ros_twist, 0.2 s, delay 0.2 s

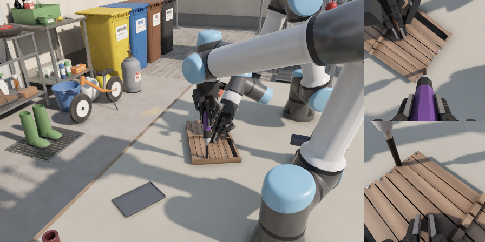R 362 -1 812, 21 59 -78, 94 -34 0, 10. L 357 133 957, 0 -1 -100, -89 46 0, 27. Camera 72 1046 1454, 34 -82 -47, -93 -38 -2

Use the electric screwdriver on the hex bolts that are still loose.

right_twist: {linear: {x: 0.000, y: 0.000, z: 0.000}, angular: {x: 0.00, y: 0.00, z: 0.00}}
right_gripper: {position: 0.010}
left_twist: {linear: {x: 0.000, y: 0.000, z: 0.000}, angular: {x: 0.00, y: 0.00, z: 0.00}}
left_gripper: {position: 0.017}
